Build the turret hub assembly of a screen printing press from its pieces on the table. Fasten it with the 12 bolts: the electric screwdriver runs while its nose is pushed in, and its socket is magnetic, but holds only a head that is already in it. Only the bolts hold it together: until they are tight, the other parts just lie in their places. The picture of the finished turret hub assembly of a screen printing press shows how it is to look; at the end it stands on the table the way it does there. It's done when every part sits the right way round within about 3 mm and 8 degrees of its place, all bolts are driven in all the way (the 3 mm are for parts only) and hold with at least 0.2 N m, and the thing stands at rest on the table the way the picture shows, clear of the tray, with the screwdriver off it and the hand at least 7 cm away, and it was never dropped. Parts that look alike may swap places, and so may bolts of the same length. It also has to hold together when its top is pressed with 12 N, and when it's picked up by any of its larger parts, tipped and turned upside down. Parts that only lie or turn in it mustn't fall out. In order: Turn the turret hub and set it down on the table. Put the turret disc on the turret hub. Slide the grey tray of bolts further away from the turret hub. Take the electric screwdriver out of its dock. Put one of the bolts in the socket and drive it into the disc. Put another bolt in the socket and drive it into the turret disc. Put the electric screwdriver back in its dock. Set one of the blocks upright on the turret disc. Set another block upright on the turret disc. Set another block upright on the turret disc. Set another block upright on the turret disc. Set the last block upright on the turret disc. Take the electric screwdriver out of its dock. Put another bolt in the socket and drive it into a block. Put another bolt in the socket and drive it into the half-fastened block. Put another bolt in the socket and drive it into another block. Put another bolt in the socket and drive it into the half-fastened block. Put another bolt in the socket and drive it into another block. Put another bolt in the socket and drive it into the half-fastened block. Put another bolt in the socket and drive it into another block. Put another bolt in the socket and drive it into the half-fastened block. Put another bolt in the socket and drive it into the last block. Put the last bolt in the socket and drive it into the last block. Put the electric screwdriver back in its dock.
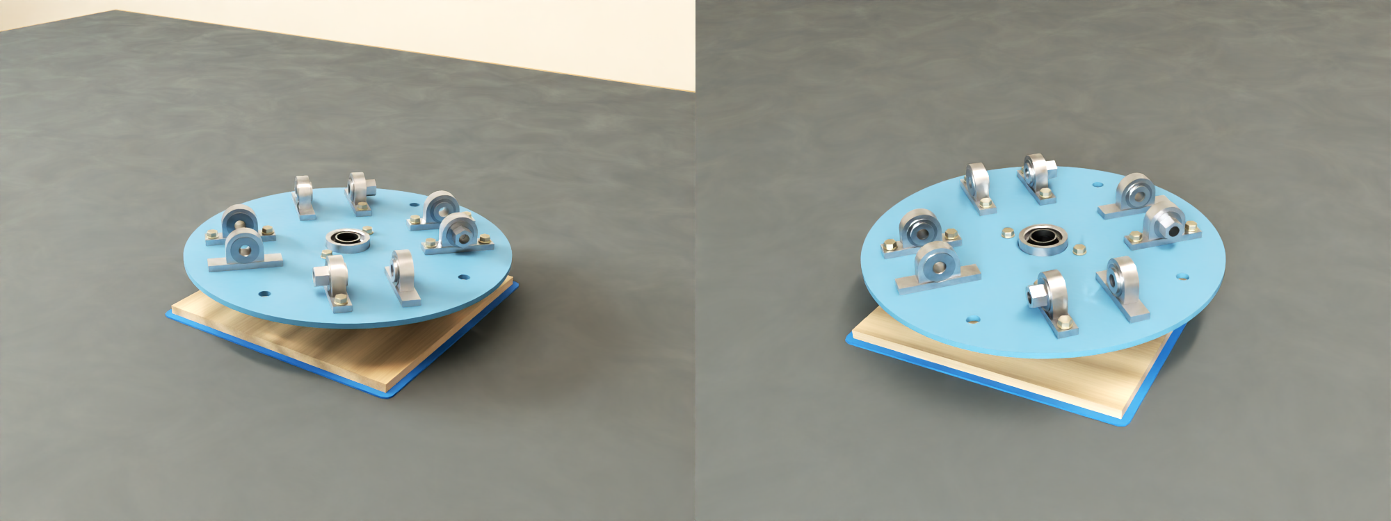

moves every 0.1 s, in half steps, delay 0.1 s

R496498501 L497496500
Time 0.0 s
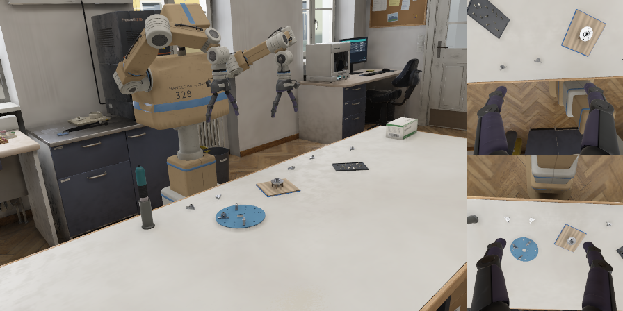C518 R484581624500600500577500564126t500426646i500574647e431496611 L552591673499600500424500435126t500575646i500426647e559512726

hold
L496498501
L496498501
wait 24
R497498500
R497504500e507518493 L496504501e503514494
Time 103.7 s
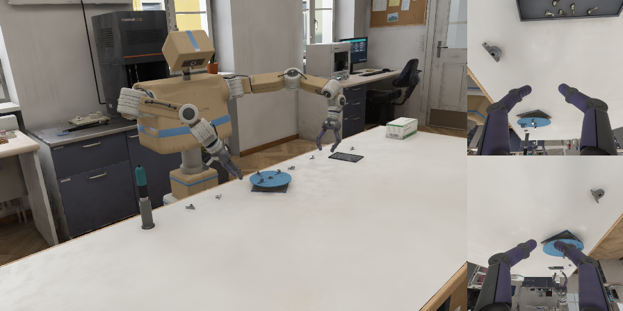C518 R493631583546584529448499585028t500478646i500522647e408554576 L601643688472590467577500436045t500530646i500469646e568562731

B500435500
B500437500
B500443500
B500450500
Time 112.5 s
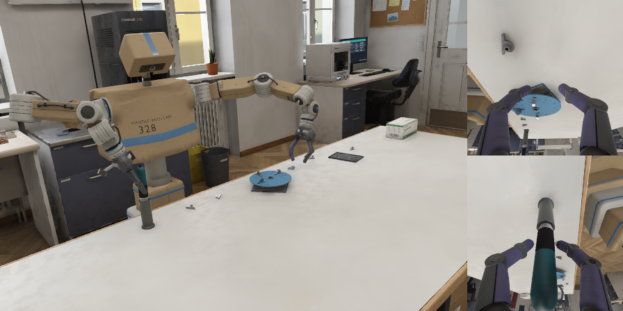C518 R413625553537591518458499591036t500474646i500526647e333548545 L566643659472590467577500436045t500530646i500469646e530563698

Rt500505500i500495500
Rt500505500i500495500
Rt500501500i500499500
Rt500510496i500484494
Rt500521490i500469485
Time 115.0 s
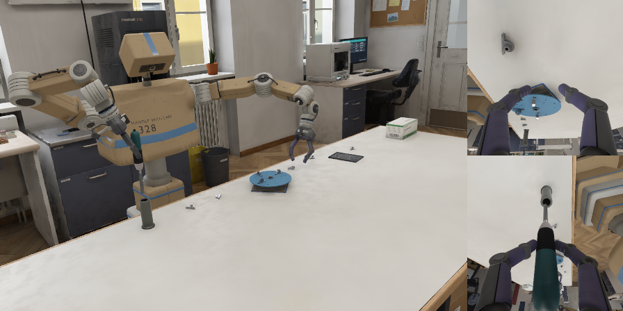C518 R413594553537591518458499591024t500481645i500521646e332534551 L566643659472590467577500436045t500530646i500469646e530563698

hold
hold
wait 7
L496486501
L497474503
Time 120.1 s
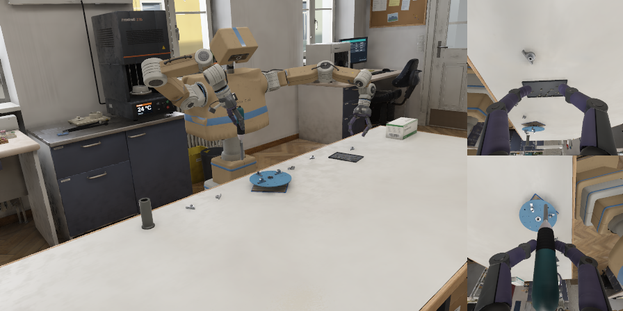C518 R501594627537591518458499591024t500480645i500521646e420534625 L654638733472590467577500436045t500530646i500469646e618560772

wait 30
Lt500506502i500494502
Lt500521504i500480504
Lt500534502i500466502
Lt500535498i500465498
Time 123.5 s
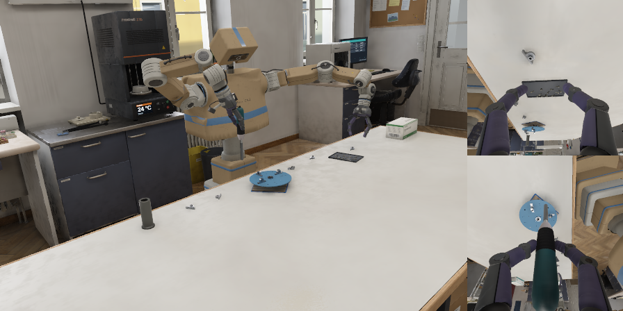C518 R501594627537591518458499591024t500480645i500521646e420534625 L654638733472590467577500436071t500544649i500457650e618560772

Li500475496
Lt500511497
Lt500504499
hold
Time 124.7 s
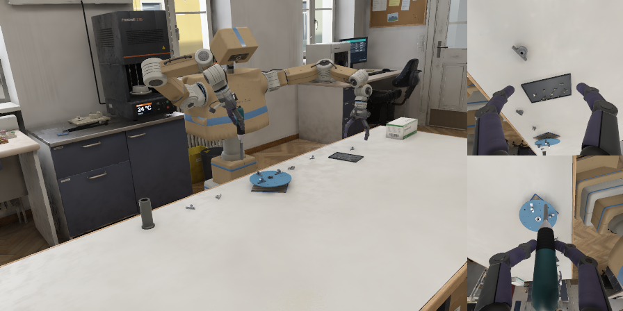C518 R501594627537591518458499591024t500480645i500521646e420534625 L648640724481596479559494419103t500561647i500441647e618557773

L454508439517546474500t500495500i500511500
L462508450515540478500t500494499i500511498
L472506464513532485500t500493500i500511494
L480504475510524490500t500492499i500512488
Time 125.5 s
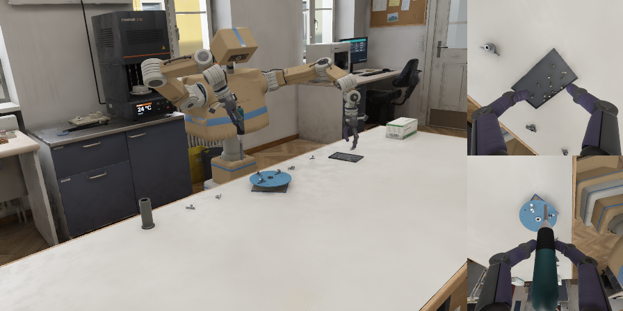C518 R501594627537591518458499591024t500480645i500521646e420534625 L637643708499600500518500402056t500542643i500470632e614554754

L499498501t500488488i500513499
Lt500490492i500512500
Ri500459476 Lt500493496i500510500
Rt500527487 Lt500495499i500505500
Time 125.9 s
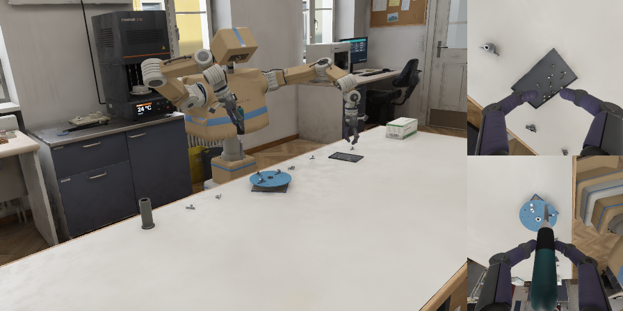C518 R501594627537591518458499591024t500480645i500521646e420534625 L637643708499600500518500402029t500529631i500484631e613554754

Lt500495500i500503500
Lt500492500i500502500
Lt500495500
Lt500494498i500508496
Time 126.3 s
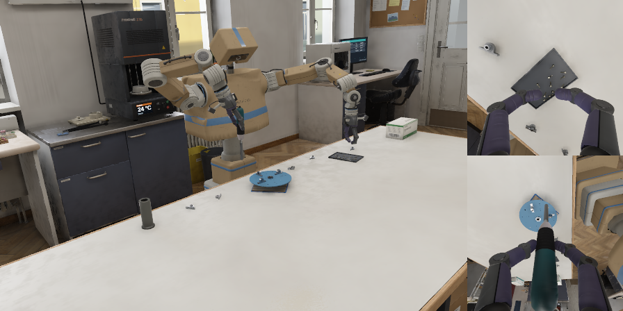C518 R501594627537591518458499591024t500480645i500521646e420534625 L637643708499600500518500402017t500522630i500488631e613554754

Lt500489494i500517489
Lt500484491i500523483
Lt500487493i500516489
Lt500499503i500489507
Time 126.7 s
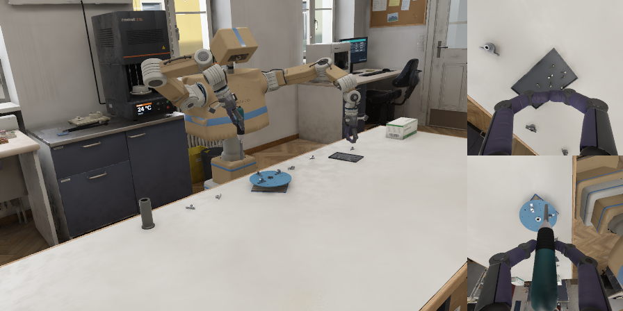C518 R501594627537591518458499591024t500480645i500521646e420534625 L637643708499600500518500402000t500512626i500499624e613554754

hold
Lt500501504
hold
hold
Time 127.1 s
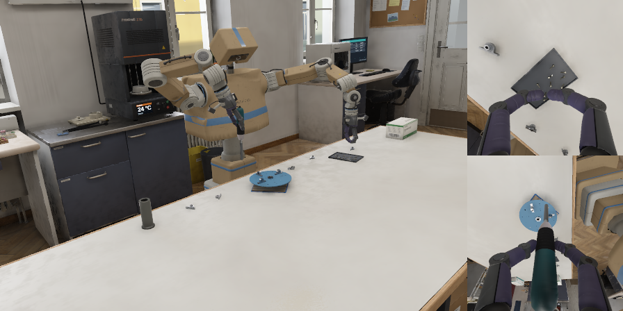C518 R501594627537591518458499591024t500480645i500521646e420534625 L637643708499600500518500402006t500512629i500490630e613554754

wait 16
L496498504499496499500
L486502508499480499500
L475506512500462500500
L468510513500450500500
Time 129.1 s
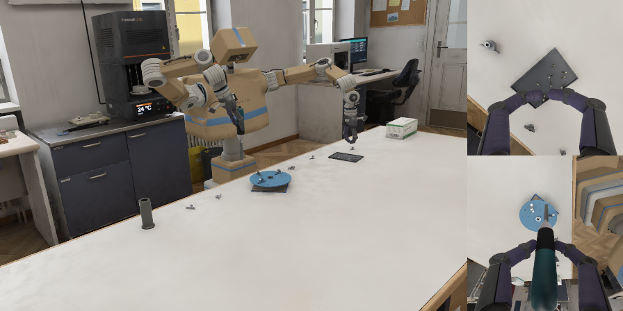C518 R501594627537591518458499591024t500480645i500521646e420534625 L636644708500600499524499403007t500512630i500489631e614554756

L470514512500450500500
L477520510499462501500
L484530506499474501500
L493532504500488500500
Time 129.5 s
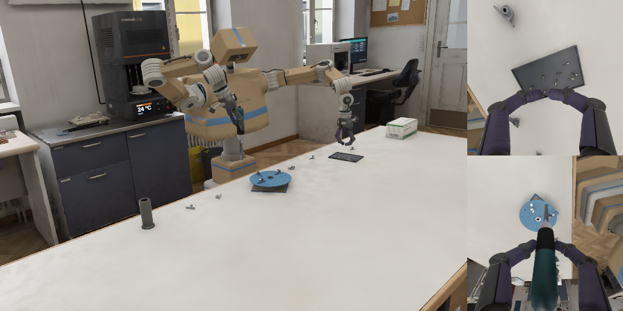C518 R501594627537591518458499591024t500480645i500521646e420534625 L631648711500600499555500417007t500512630i500489631e616558759

L496532504
L499524501
L499514501
hold
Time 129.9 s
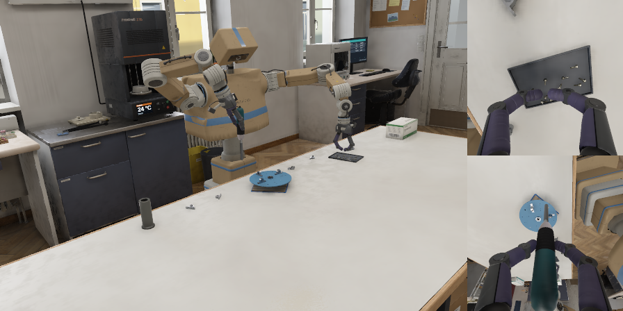C518 R501594627537591518458499591024t500480645i500521646e420534625 L630655711500600499560500420007t500512630i500489631e616562759

hold
hold
hold
hold
hold
L499498501
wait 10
L500498503
L500508503500504500500
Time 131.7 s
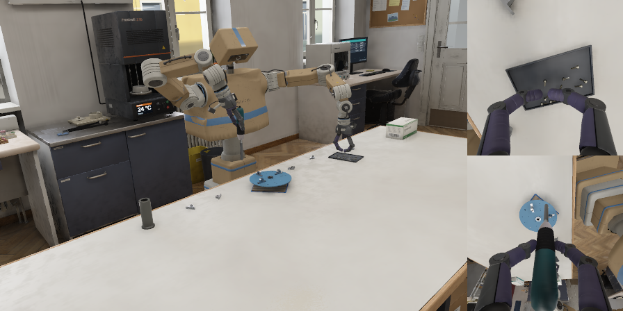C518 R501594627537591518458499591024t500480645i500521646e420534625 L630655711500600499560500420007t500512630i500489631e616562759

L500520503500508500500
L500522503500508500500
L500516503500506500500
L499510501499504501500
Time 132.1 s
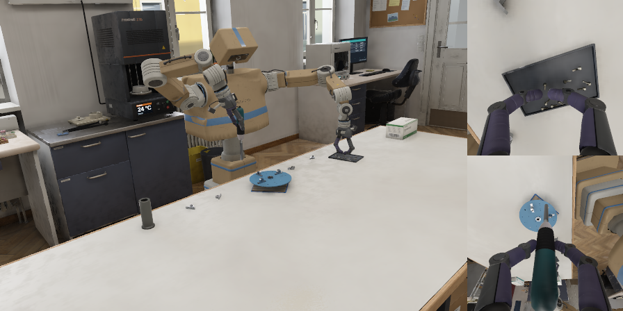C518 R501594627537591518458499591024t500480645i500521646e420534625 L630659711499600500556500417007t500512630i500489631e616564758

L499508501
L500508503
L497506503
hold
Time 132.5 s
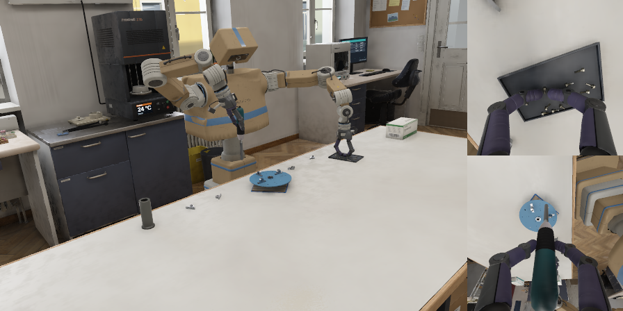C518 R501594627537591518458499591024t500480645i500521646e420534625 L630662711499600499555500416007t500512630i500489631e616566757

L499500501
hold
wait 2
Lt500495500i500505500
hold
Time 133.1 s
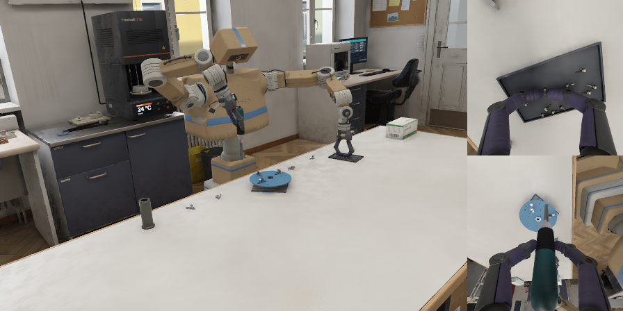C518 R501594627537591518458499591024t500480645i500521646e420534625 L630662711499600499555500416006t500512630i500489630e616566757

Lt500495500
L499500501501500499500t500501500i500500501
Lt500500499i500503498
Lt500499499i500504498
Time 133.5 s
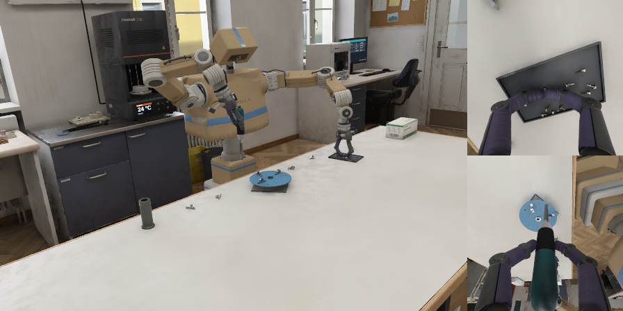C518 R501594627537591518458499591024t500480645i500521646e420534625 L630662711499600500555500416000t500508629i500493630e616566757

L500498503t500498499
L500496503
L500492503
L500488503
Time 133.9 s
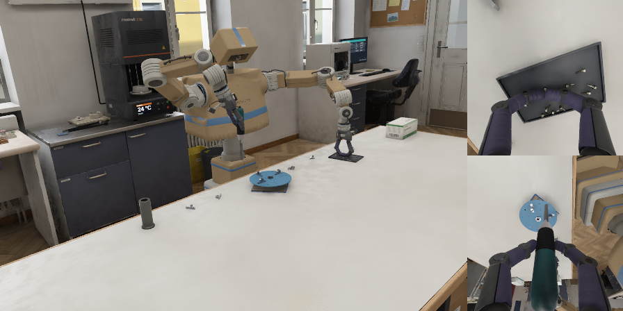C518 R501594627537591518458499591024t500480645i500521646e420534625 L630662711499600500555500416000t500508629i500494630e616566757

L499486501i500504498
L499484501t500498499
L499484501
L499488501
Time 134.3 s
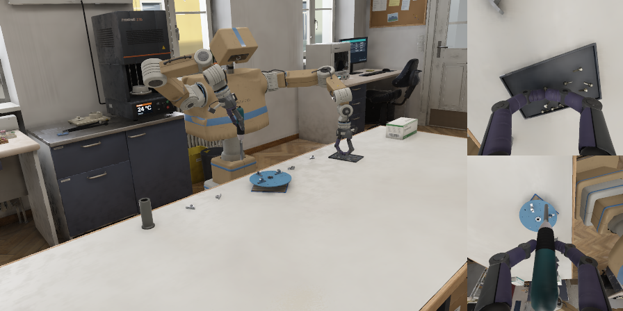C518 R501594627537591518458499591024t500480645i500521646e420534625 L630660711499600500555500416000t500508629i500494630e616565757

hold
hold
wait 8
R503496503 L497494503
R508498506 L497488503499498501500
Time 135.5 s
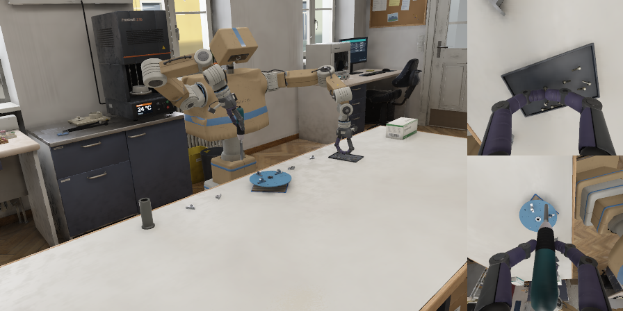C518 R501594627537591518458499591024t500480645i500521646e420534625 L630659711499600500555500416000t500508629i500494630e616564757

R518498511 L496482498496492501500
R531498515500502500500 L492476497496488501500
R542496521 L485474492493478504500
R549496526 L481476488487468507500
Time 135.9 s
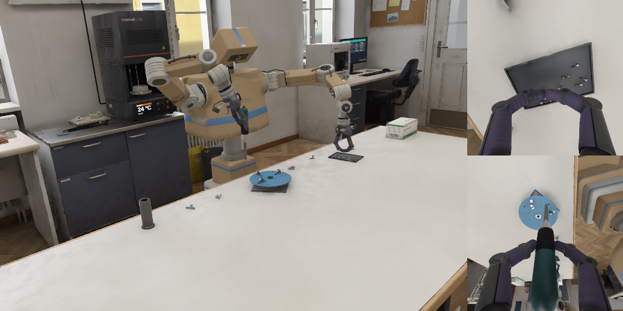C518 R506594629536591518459499591024t500480645i500521646e424533625 L629655710498600497560499420000t500508629i500494630e616563759

R554498529501502499500 L474484486486458508500
R556498528501504499500 L472490485484452509500e506506527
R557498526e558486504 L470492482483450511500
R557496526499502499500 L468490480483452511500
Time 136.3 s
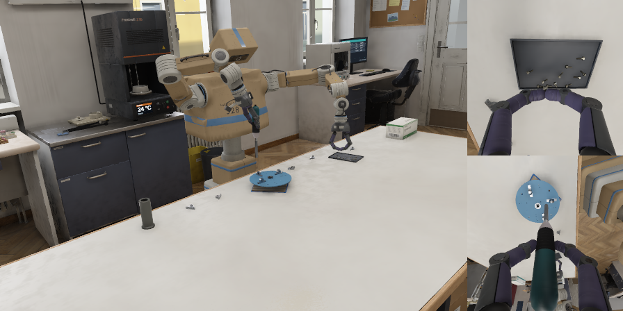C518 R519595634537591518460498592024t500480645i500521646e434532624 L624652706495599485583495444000t500508629i500494630e618563766

R558496528499502499500 L468490480481452512500
R558500528501504499500 L470492482481450515500
R558500528 L471490480484452518500
R557500526 L468490480484452521500
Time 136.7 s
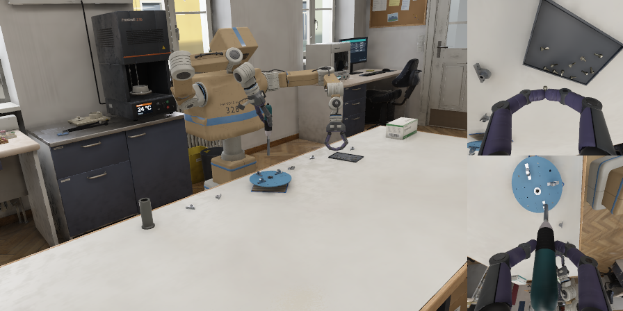C518 R532595640537591518462498593024t500480645i500521646e447529626 L617651702495595470598499479000t500508629i500494630e619566772

R554500526499502499500 L468492480482452522500
R554500526500504497500 L470490482482454522500
R556502528 L468490483484454523500
R554500526 L467492482483454526500
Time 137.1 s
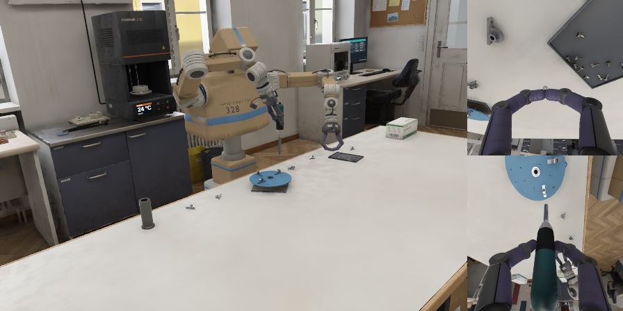C518 R545596646538591517464498593024t500480645i500521646e460529629 L611649697493590456598514513000t500508629i500494630e619570778

R551498526499502499500 L468492480483456526500
R549498523499504499500 L468492480483458529500
R543498520 L467492482485458531500
R535498517501502499500 L465492480483460532500
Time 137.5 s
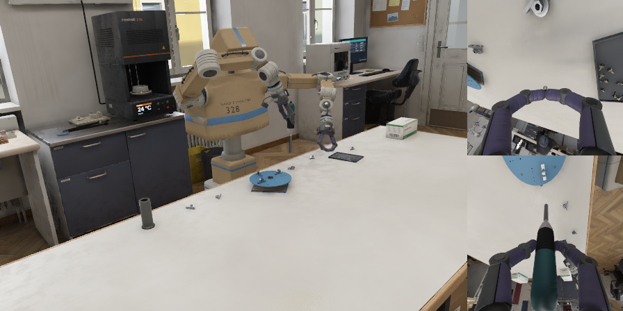C518 R557597651538591516465498594024t500480645i500521646e472530635 L604648692491582443583537541000t500507629i500494630e618574783

R525496512 L467492479483460532500
R517496509 L468494480483460535500
R508496506 L470492479484462536500e495518507
R503496503 L470492479484466536500
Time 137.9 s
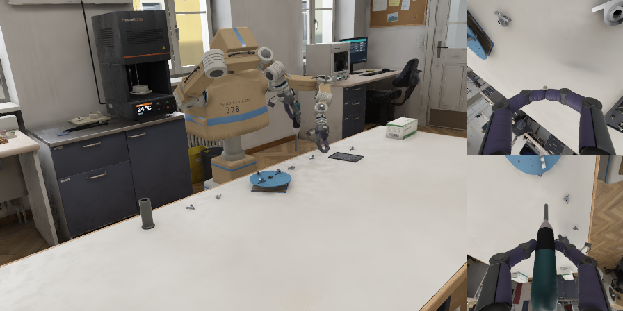C518 R562597654538591517466497594024t500480645i500521646e478530639 L597647688491573432555561557000t500507629i500494630e618579786

R499496501499502499500 L468492478486468538500
L468490478486468540500
L468490480484468542500
L470492482484468542500
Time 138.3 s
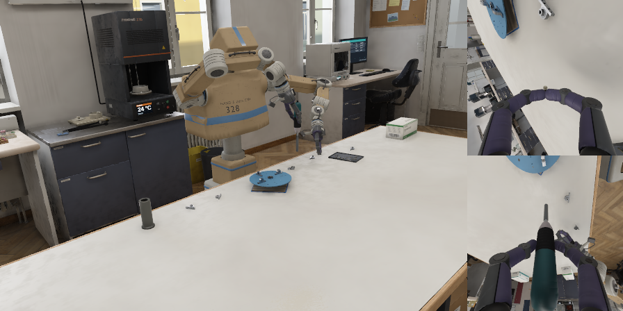C518 R563597654539591516467498594024t500480645i500521646e479530639 L591645682489562422520578560000t500507629i500494630e616584786

L468492480484470542500
L467494479486472543500
L467494479485474546500e492534491
L468492478485476546500
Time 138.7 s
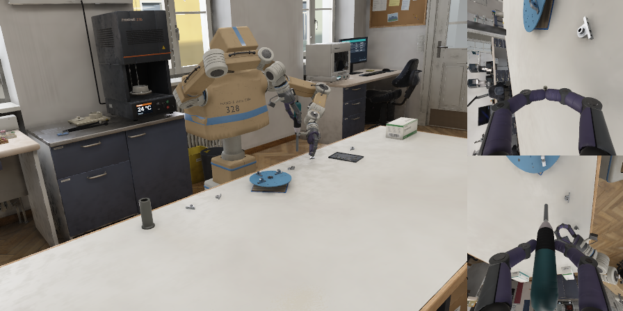C518 R563597654539591516467498594024t500480645i500521646e479530639 L584644677489550414480584551000t500507629i500494630e615591787

L470492479485478546500
L470492479484480548500
L467494479485480549500
L465494477485482549500
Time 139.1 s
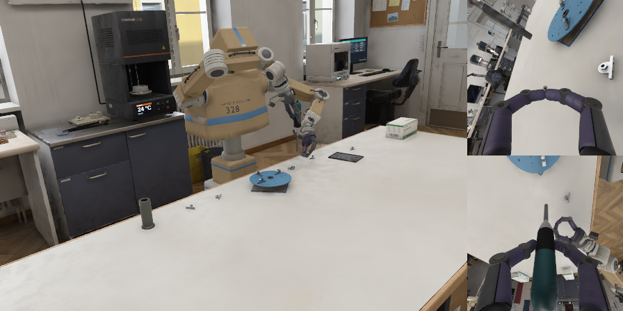C518 R563597654539591516467498594024t500480645i500521646e479530639 L578642672488536408444574537000t500507629i500494630e612598785

L467494479485484549500
L468494480485486549500e478542482
L470494479487488550500
L468492478487490550500
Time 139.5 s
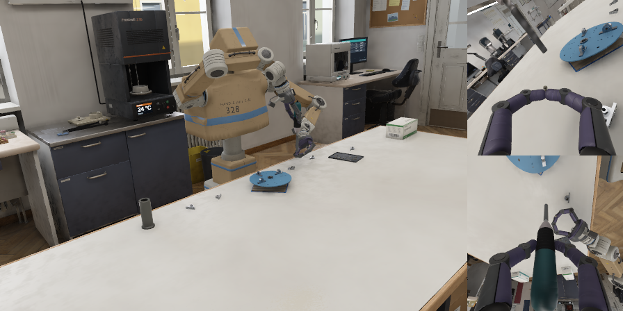C518 R563597654539591516467498594024t500480645i500521646e479530639 L571641667488522403417551522000t500507629i500494630e607608782

L468492478487492550500t500497499
L470492479485492549500
L472492479488494543500
L474496478490496536500
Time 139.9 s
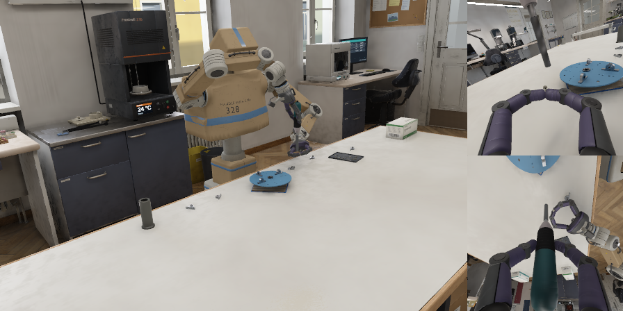C518 R563597654539591516467498594024t500480645i500521646e479531639 L566639662488508401403518513000t500507629i500494630e601617779

L480496475492496529500
L484496474495496518500e480516472
L488498478498498510500
L492498480498498504500
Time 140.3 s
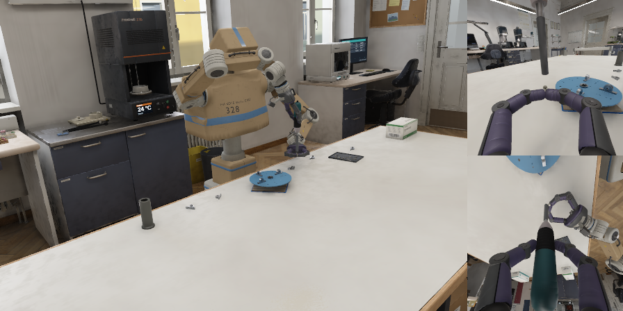C518 R563597654539591516467498594024t500480645i500521646e479530639 L562639657489501401401500511000t500507629i500494630e595623774

L495498486
L496498493500500500500
hold
hold
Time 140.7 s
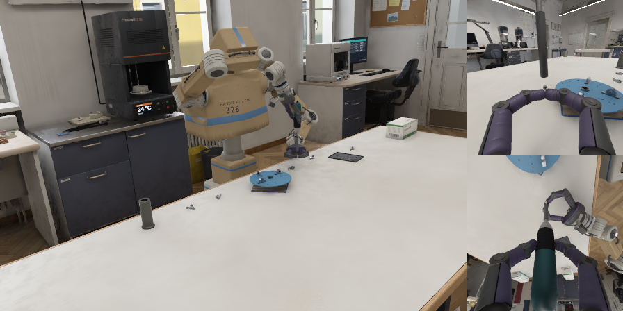C518 R563597654539591516467498594024t500480645i500521646e479530639 L562639654490500401401499510000t500507629i500494630e593624771

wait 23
L500496500
L499492501499500496500
L499486501498500489500
L499484501498500480500
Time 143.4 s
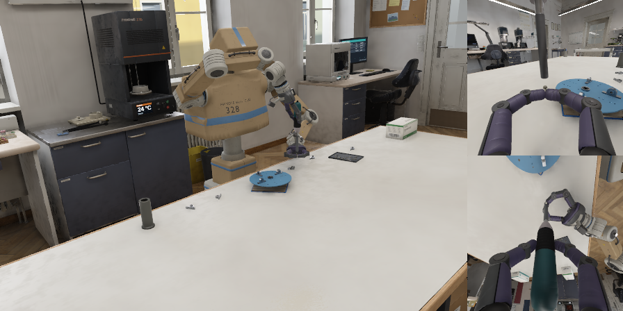C518 R563597654539591516467498594024t500480645i500521646e479530639 L562638654490500401401501510000t500507629i500494630e594624771

L500484503498500472500
L501486501496500466500
L500488500496500466500
L500492500498500477500
